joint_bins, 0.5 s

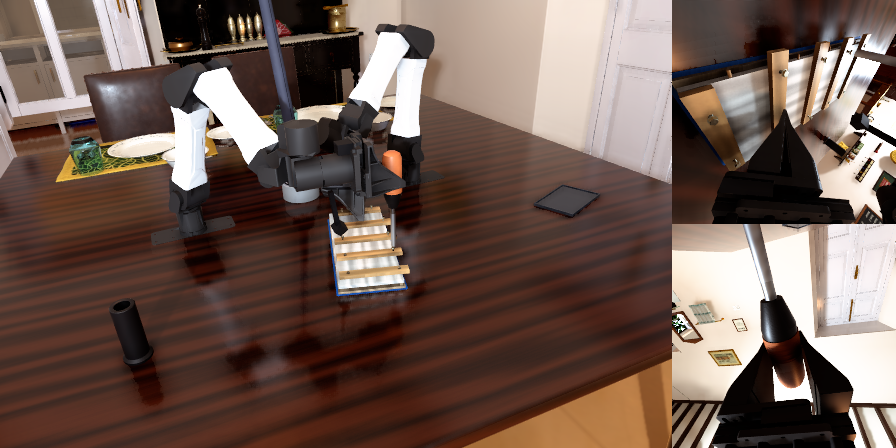R joints 31 19 116 -46 38 0, 419 74 178, 11 99 1, -99 11 -1, 37. L joints 68 -8 145 7 115 -60, 269 62 39, 59 -33 -74, 64 -37 67, 0. Camera 1188 -324 542, -84 29 -46, 36 93 -7

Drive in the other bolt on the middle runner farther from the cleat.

128 130 128 128 128 128 92 128 128 128 128 128 128 1
